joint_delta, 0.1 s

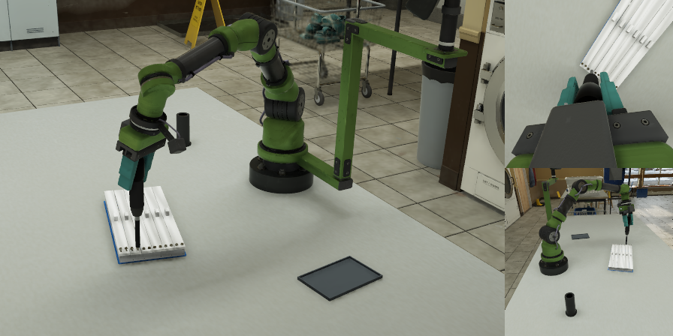R joints -40 40 -19 64 -31 90 60, 489 208 947, 15 -25 -96, -86 -50 -1, 36. Camera 950 1445 1538, -47 -79 -40, -87 50 3

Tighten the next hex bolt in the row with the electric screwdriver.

R501504501500500502498464
